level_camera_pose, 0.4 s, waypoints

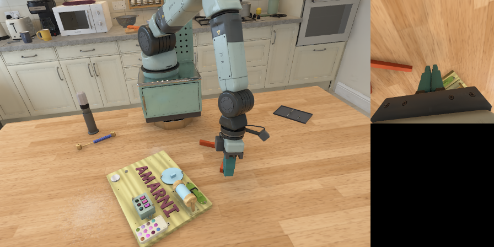R 100 509 510, -8 99 -14, 5 -14 -99, 6. Camera 575, -4 54 84, 100 7 0
R525627377492599486505486401006

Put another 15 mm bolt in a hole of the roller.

R510625359473596493494491401000
